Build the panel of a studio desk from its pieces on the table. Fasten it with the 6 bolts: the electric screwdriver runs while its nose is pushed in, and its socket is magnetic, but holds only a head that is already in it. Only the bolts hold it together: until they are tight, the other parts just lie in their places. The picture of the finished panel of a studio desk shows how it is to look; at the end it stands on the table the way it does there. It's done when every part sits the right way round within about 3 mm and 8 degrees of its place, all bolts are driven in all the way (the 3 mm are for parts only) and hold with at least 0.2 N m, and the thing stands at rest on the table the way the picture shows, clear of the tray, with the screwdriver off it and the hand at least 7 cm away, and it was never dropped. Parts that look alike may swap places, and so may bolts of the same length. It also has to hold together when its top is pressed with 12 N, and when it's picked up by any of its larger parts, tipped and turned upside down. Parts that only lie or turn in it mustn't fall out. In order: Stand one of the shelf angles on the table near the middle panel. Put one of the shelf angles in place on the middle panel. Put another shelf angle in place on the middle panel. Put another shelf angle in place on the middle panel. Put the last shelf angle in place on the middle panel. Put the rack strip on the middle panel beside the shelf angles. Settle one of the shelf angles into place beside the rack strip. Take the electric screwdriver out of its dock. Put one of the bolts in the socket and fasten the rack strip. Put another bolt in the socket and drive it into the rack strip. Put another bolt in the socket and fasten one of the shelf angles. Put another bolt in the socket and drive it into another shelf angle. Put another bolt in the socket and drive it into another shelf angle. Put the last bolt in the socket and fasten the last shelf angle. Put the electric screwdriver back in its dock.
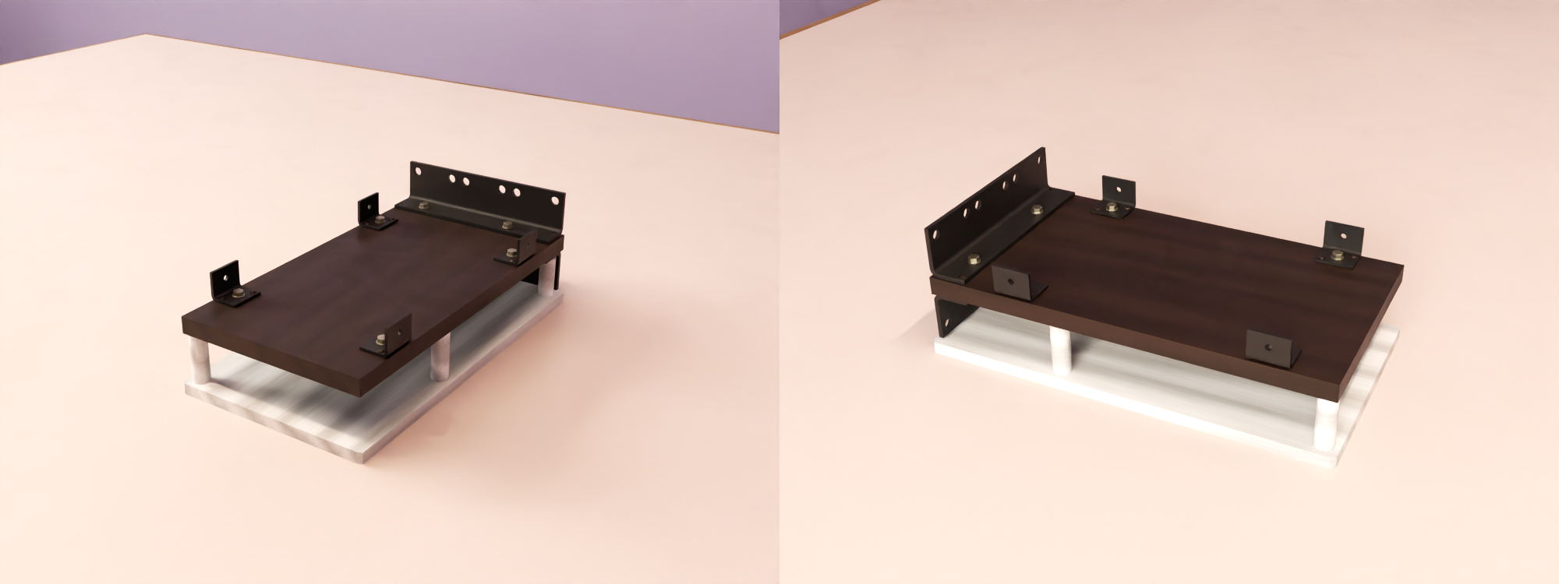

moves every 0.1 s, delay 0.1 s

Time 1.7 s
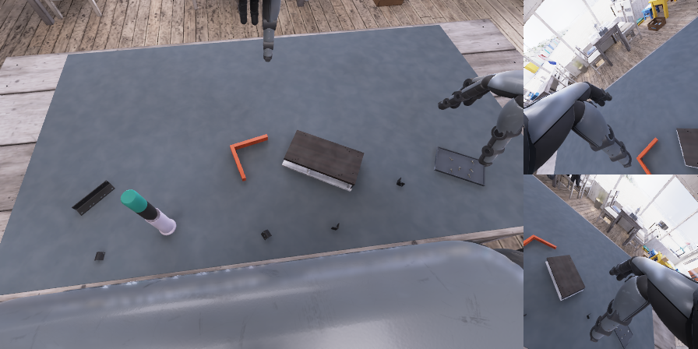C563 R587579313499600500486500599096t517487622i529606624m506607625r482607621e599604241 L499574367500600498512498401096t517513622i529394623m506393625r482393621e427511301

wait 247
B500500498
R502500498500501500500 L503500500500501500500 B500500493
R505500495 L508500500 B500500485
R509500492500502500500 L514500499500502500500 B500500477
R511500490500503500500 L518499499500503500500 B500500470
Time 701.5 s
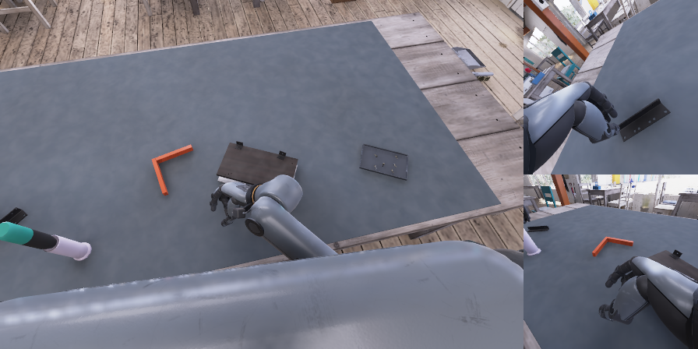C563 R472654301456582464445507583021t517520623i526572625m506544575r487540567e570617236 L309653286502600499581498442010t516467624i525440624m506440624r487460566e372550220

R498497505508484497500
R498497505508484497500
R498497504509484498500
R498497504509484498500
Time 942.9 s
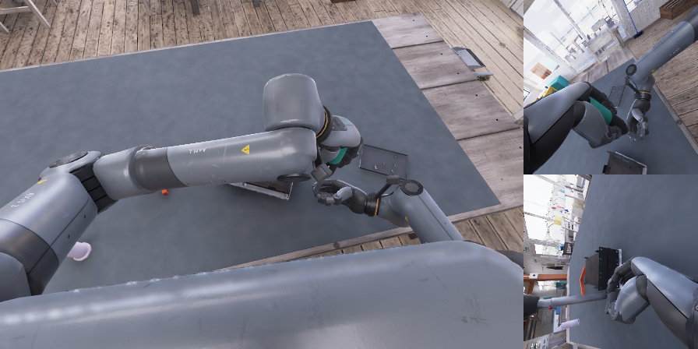C563 R536650313402489483480559578000t517540607i524551610m506544566r487541559e597601222 L535607314501600497406500465024t517474623i525435625m506432624r486440621e427587292

R500501499 L500500499500518500500
L500500500500518500500m499516494
R500500500 L499499500500518500500t505462484m499516494
L499499501499518500500
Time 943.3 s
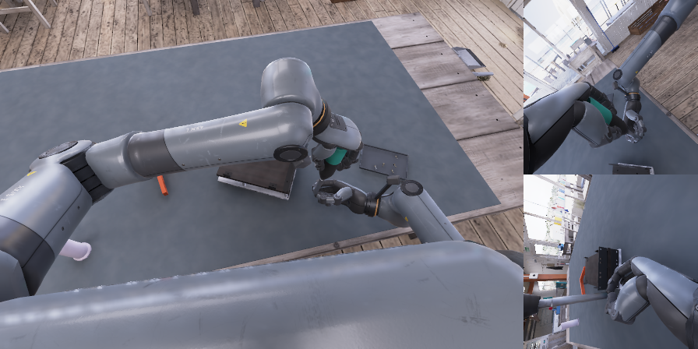C563 R537650313402489483480559578000t517540607i524551610m506544566r487541559e597601222 L535607314500600497401500489024t517474623i525435625m506432624r486440621e427584294

L499499501499518500500m499516493
L500500500500518500500m499516493
L500500500500518500500
L499500499500518500500
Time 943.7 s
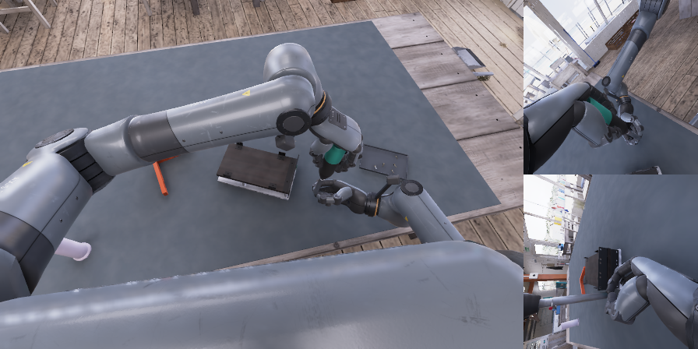C563 R537650313402489483480559578000t517540607i524551610m506544566r487541559e597601222 L536607315500600497401500517024t517474623i525435625m506432624r486440621e428580297

L499499500500518500500
L499499500500518500500
L499499500500513500500
L500500500500506500500t505462484
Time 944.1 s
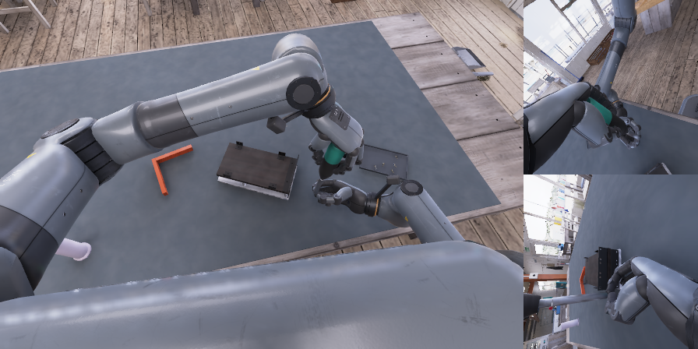C563 R537650313402489483480559578000t517540607i524551610m506544566r487541559e597601222 L536607315499600497411501545024t517474623i525435625m506432624r486440621e433577300

hold
Li498524491
hold
Le503507497
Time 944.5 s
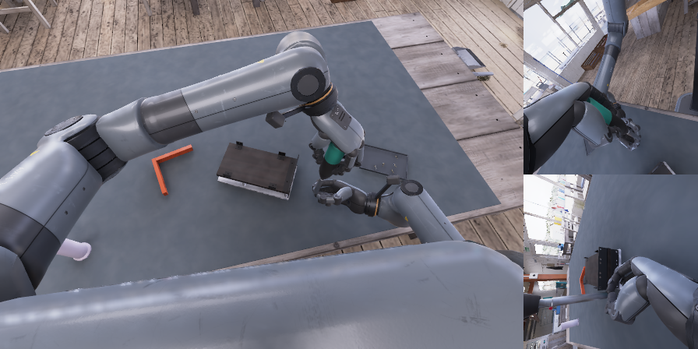C563 R537650313402489483480559578000t517540607i524551610m506544566r487541559e597601222 L536607315499600497412500548024t517474623i525435625m506432624r486440621e433577300

hold
hold
L499499500
Rt501501500i500496497
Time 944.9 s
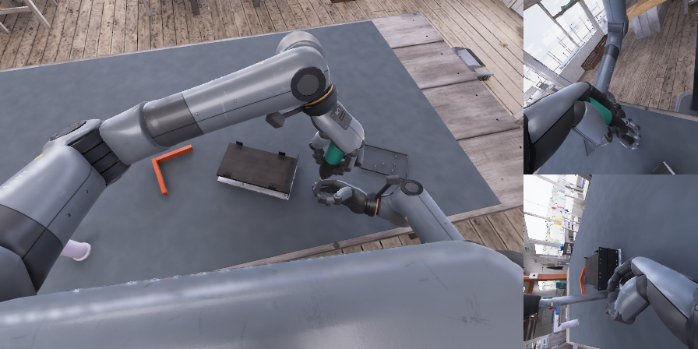C563 R537650313402489483480559578000t517540607i524551610m506544566r487541559e597601222 L536607315499600497412500548024t517474623i525435625m506432624r486440621e434579299

Rm500500501r500500501
Rt501500500i500497498m500500502
Rr500500502
Rm500500502r500500502
Rm500500502
Ri500498498m500500502r500499502 L500496500
Rm500500502 L500491500
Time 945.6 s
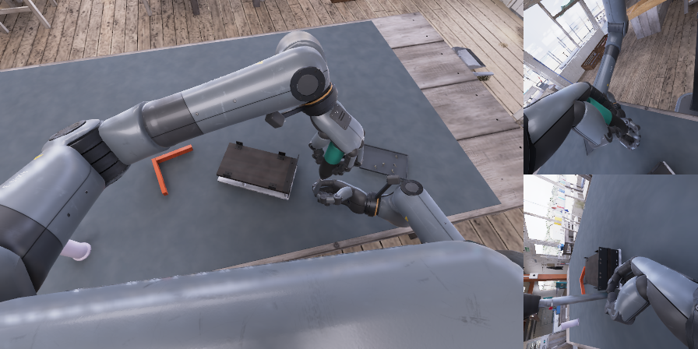C563 R537650313402489483480559578000t517540607i524551610m506544569r487541562e597601222 L536607315499600497412500548024t517474623i525435625m506432624r486440621e434578299

L500488500
Rr500500501 L500489499
Rt500501500i500499500m500500501 L500494499
L500499499
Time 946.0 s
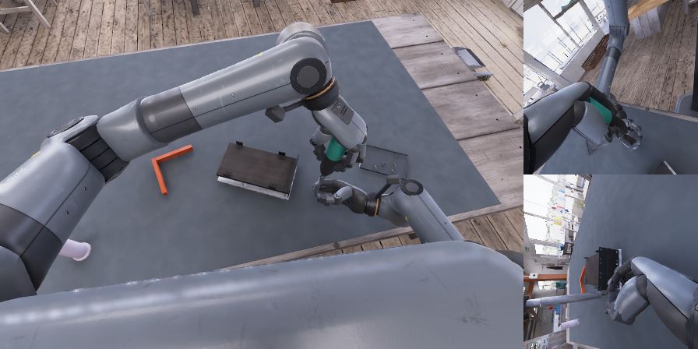C563 R537650313402489483480559578000t518539608i524550608m506544571r487540563e597601222 L536603315499600497412500548024t517474623i525435625m506432624r486440621e434577300

hold
hold
hold
Rt500501499
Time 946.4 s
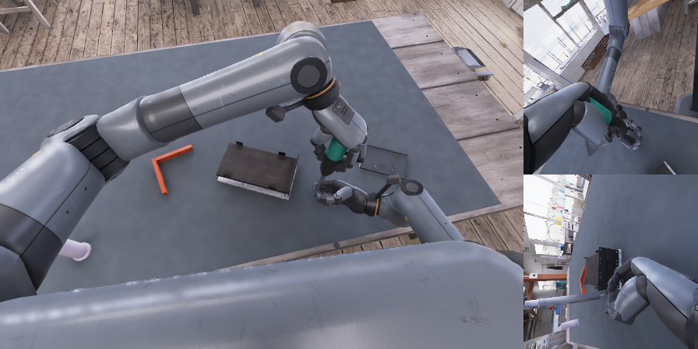C563 R537650313402489483480559578000t518540608i524549609m506544572r487541564e597601222 L536603315499600497412500548024t517474623i525435625m506432624r486440621e434577300

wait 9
Lm499516494
Lm499516494
hold
Lm499516493
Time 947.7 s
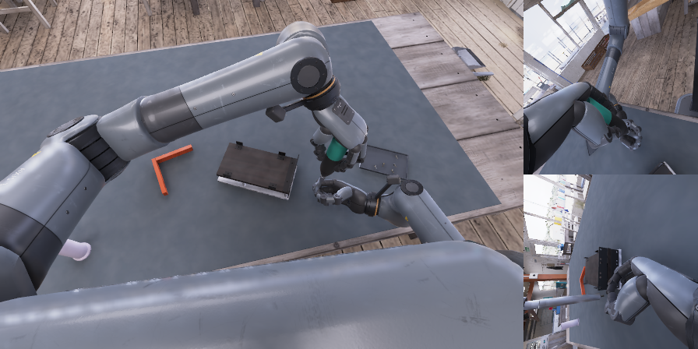C563 R537650313402489483480559578000t518540607i524549609m506544572r487541564e597601222 L536603315499600497412500548024t516474623i525435625m506432625r486440621e434577300

Lm499516493
Lm499516493
Lm499516493
Lm499516493
Lm499516493
Lm499516493
Lm499516493
Lm499516493
Lm499516493
Lm499516493
Lm499516493
Lm499516493
Lm499516493
Lm499516493
Lm499516493
Lm499516493
Lm499516493
Lm499516493
Lm499516493
Lm499516493
Lm499516493
Lm499516493
Lm499516493
Lm499516493
Lm499516493
Lm499516493
Lm499516493
Lm499516493
Lm499516493
Lm499516493
Lm499516493
Lm499516493
Lm499516493
Lm499516493
Lm499516493
Lm499516493
Lm499516493
Lm499516493
Lm499516493
Lm499516493
Lm499516493
Lm499516493
Lm499516493
Lm499516493
Lm499516493
Lm499516493
R506499502501500499500t500499500i500501500r500500501 L498494504500496500500m499516493
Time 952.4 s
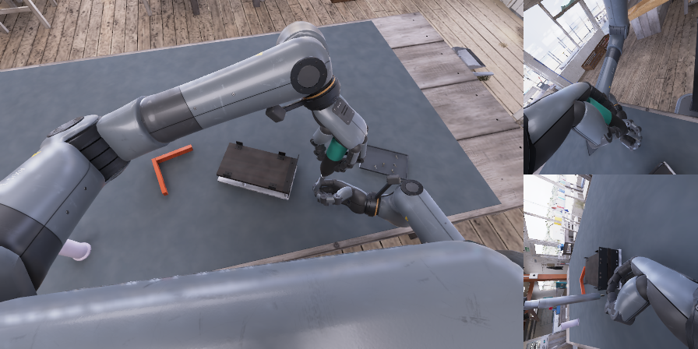C563 R537650313402489483480559578000t518540607i524549609m506544572r487541564e597601222 L536603315499600497412500548024t516474623i525435625m506432625r486440621e434577300

R515498505502500497500t500496500i501506500m500500502r500500502 L495488510500490500500m499516493
R513488513507500491500t500494500i501510500m500500503r500500503 L491488519500482500500m499516493
R504474522514500484500t500494500i501509500 L487494527500475500500m499516493
R496466526518499479500 L484498531500472499500t506462484m499516493
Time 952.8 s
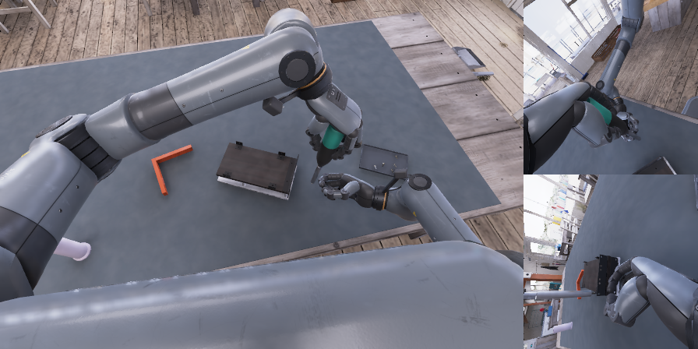C563 R541645319402505482487552584000t517535607i525558608m506544574r487540566e601598223 L532600323499600497403500524024t516474623i525435625m506432624r486440621e428577299

R493465525519499477500 L483498532500471499500m499516493
R492470525520500477500 L485498533500470500500m499516493
R493475525520500478500 L487499532501470500500m499516493
R493482525520500478500 L490504527501476500500m499516493
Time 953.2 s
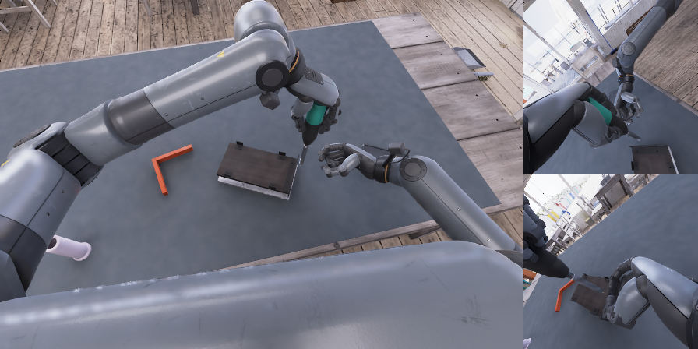C563 R538633330410543488500528596003t517533607i525560609m506544575r487541567e609592228 L525600337501600497402501479024t517474623i525435625m506432624r486440621e423578296

R493489525520500478500e490513508 L492512518501483500500m499516493
R492496525520500478500 L495517510501490500500m499516493
R492502524520501478500 L498518504500496500500m499516493
R493510524520501478500 L500518501m499516493
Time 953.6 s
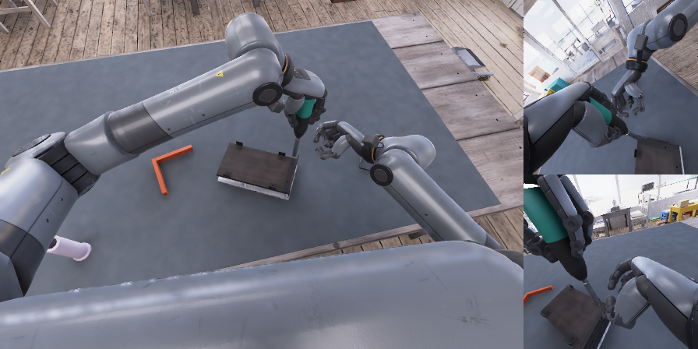C563 R535631341430571505504497600003t517533607i525560609m506544575r487541567e602599231 L522607342502600497407501463024t517474623i525435625m506432624r486440621e421582294

R493517524519500478500 L501517500m499516493
R493524525519500477500 L500512499501500500500m499516493
R492529525520500477500 L499504499m499516493
R492530519517500481500 Lm499516493
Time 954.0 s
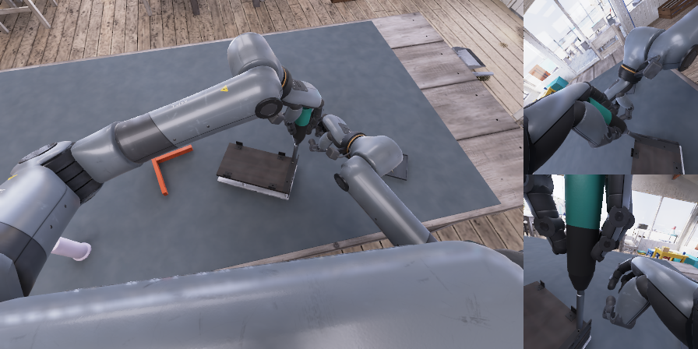C563 R533641353457586529498467594003t517533607i525560609m506544575r487541567e587610234 L522612342502600497407501463024t517474623i525435625m506432624r486440621e421584292

R493529511512500487500 Lm499516493
R497526505507500492500 Lm499516493
R500523501 L501499499m499516493
R501515500 Lm499516493
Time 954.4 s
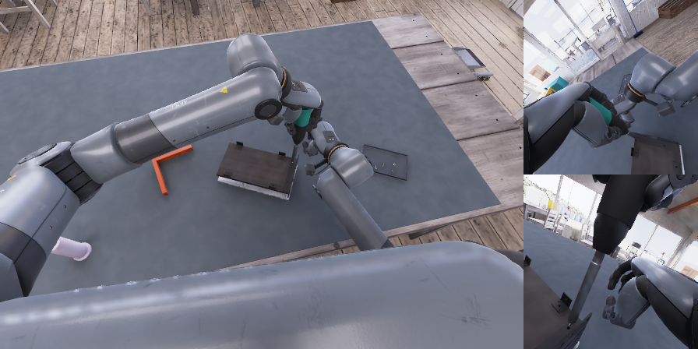C563 R531652356469587539492457590003t517533607i525560609m506544575r487541567e576614233 L522612342502600498407501463024t517474623i525435625m506432624r486440621e421584292

Lm499516493
Lm499516493
Lm499516493
Li498523491m499516493
Lm499516493
Lm499516493
Lm499516493
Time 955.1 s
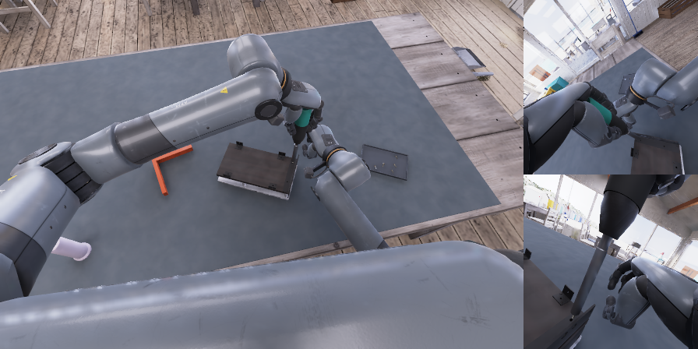C563 R532653356468587539492457590003t517533607i525560609m506544575r487541567e576615233 L522612342502600497407501463024t517474623i525435625m506432624r486440621e421584292

Lm499516493
Lm499516493
Lm499516493
Lm499516493
Lm499516493
Lm499516493
Lm499516493
Lm499516493
Lm499516493
Lm499516493
Lm499516493
Lm499516493
Lm499516493
Lm499516493
Lm499516493
Lm499516493
Lm499516493
Lm499516493
Lm499516493
Lm499516493
Lt507462484m499516493
Lm499516493
Lm499516493
Lt505462484
Lm499516494
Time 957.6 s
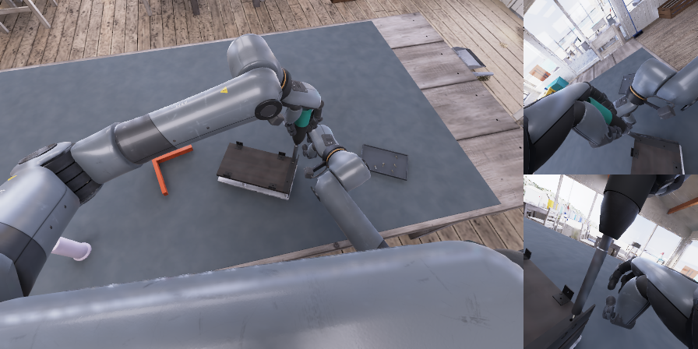C563 R532653356468587539492457590003t517533607i525560609m506544575r487541567e576615233 L522612342502600497407501463024t518474623i525435625m506432624r486440621e421584292

Lm499516494
hold
Lm499516493
Lm499516493
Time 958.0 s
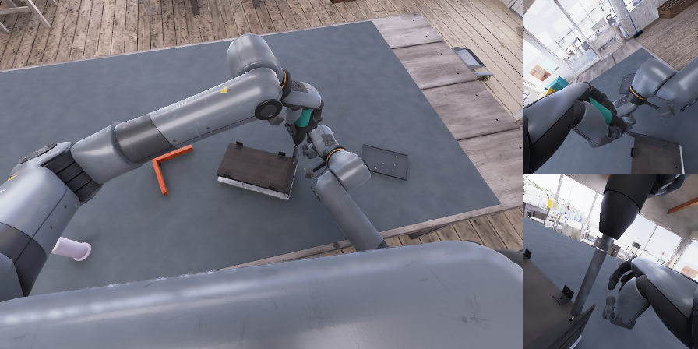C563 R532653356468587539492457590003t517533607i525560609m506544575r487541567e576615233 L522612342502600497407501463024t518474623i525435625m506432625r486440621e421584292

Lm499516493
Lm499516493
Lt504462484m499516493
Lm499516493
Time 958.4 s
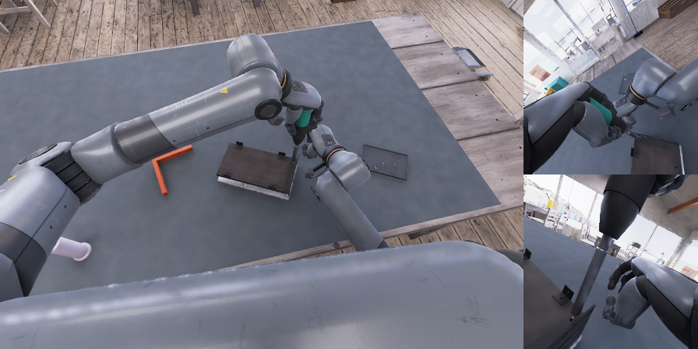C563 R532653356468587539492457590003t517533607i525560609m506544575r487541567e576615233 L522612342502600497407501463024t518474623i525435625m506432624r486440621e421584292

Lm499516493
Lm499516493
Lm499516493
Lm499516493
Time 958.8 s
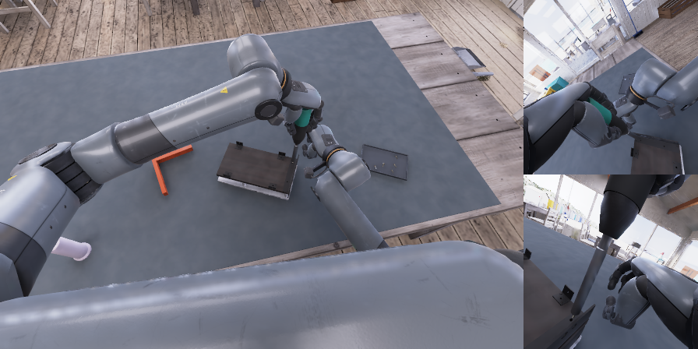C563 R532653356468587539492457590003t517533607i525560609m506544575r487541567e576615233 L522612342502600497407501463024t516474623i525435625m506432624r486440621e421584292

Lm499516493
Lm499516493
L499500500m499517493
L499502500m499517493
L499502500m499517493
L500501500t506462484m499517493
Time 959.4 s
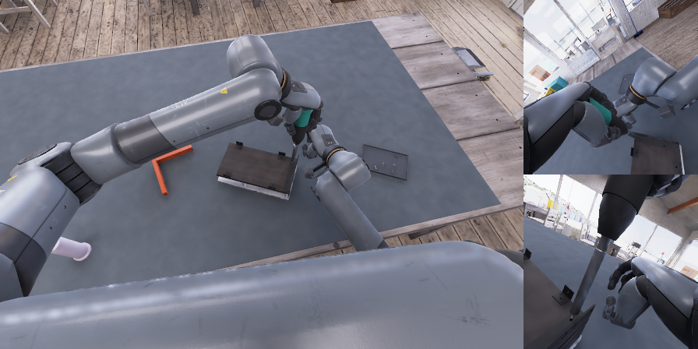C563 R532653356468587539492457590003t517533607i525560609m506544575r487541567e576615233 L522613342502600497407501463024t516474623i525435625m506432624r486440621e421584292

L500501500m499517493
L500501499m499517493
L499501499m499517493
Lm499517493
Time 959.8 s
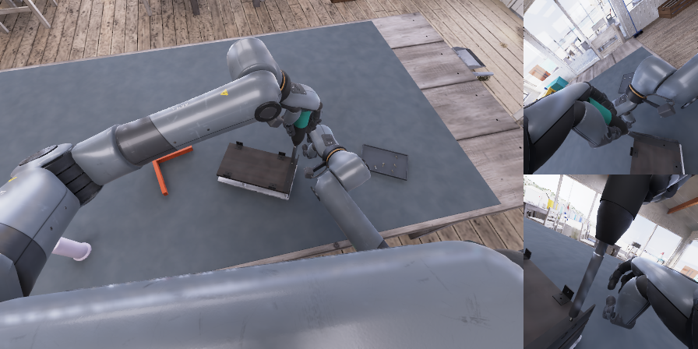C563 R532653356468587539492457590003t517533607i525560609m506544575r487541567e576615233 L522614342502600497407501463024t516474623i525435625m506432624r486440621e421585292

L500500499m499516493
L500501499m499516493
L500502499m499517493
L500499500m499517493
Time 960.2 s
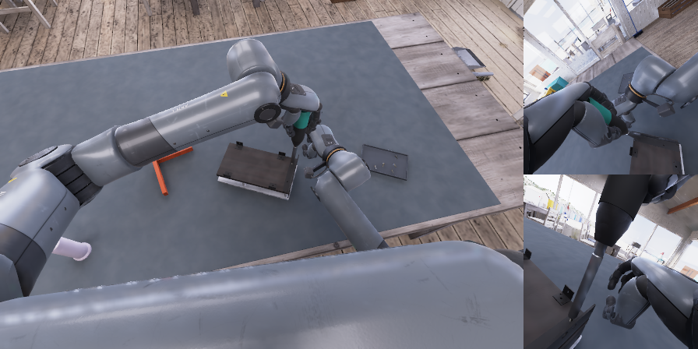C563 R532653356468587539492457590003t517533607i525560609m506544575r487541567e576615233 L522614342502600498407501463024t516474623i525435625m506432624r486440621e421585292

Lm499517493
Lm499516493
Lm499516493
Lm499516493
Lt507463484m499517493
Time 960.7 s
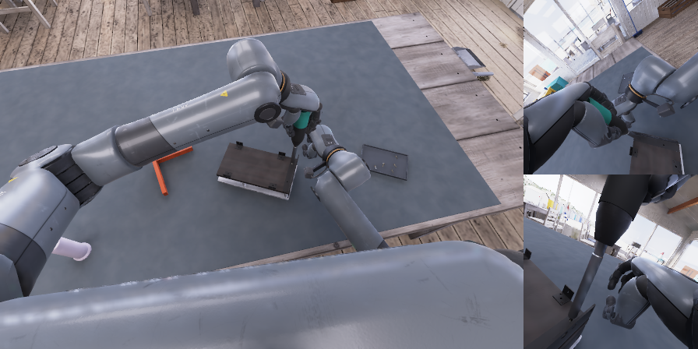C563 R532653356468587539492457590003t517533607i525560609m506544575r487541567e576615233 L522614342502600497407501463024t516474623i525435625m506432624r486440621e421585292

Lm499517493
Lm499516493
Lm499516493
Lt505462484m499516493
